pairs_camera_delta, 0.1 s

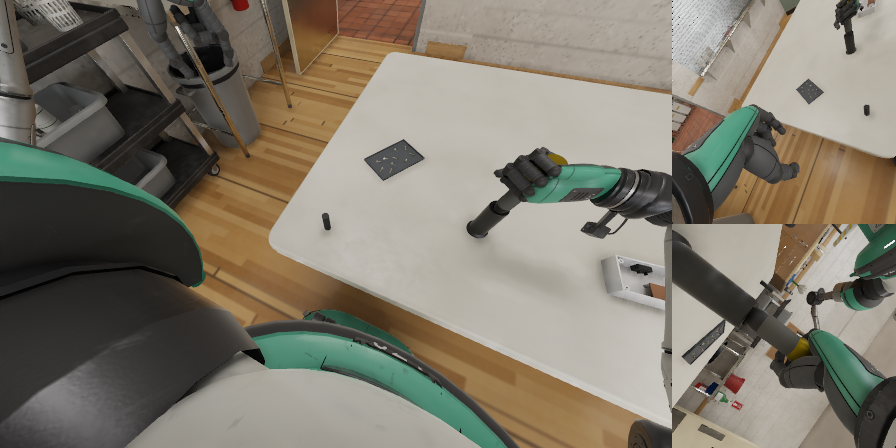R 308 -120 408, -42 -75 50, -89 44 -10, 0, tips 35 61 104, 20 36 71, 6 36 73, -9 32 68, -22 32 66. L -213 -266 371, 7 48 87, -90 40 -15, 33, tips 15 -13 124, 15 -80 125, 6 -43 74, -10 -41 66, -21 -39 59. Base. Head 26 54. Camera 501, -6 -48 -88

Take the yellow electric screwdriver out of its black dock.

R: position x=-4 y=-12 z=-18 rotation rx=-0.4 ry=+1.2 rz=-0.6 thumb thumb_x=+0 thumb_y=+2 thumb_z=-1 index index_x=+0 index_y=+9 index_z=-13 middle middle_x=-1 middle_y=+7 middle_z=-16 ring ring_x=-1 ring_y=+9 ring_z=-15 little little_x=+1 little_y=+10 little_z=-19 | L: position x=+0 y=+0 z=+0 grip=+1 thumb thumb_x=+0 thumb_y=+0 thumb_z=+0 middle middle_x=+0 middle_y=+0 middle_z=+0 ring ring_x=+0 ring_y=+0 ring_z=+0 little little_x=+1 little_y=+0 little_z=-1 | base forward=+0 left=+0 turn_left=+0.0
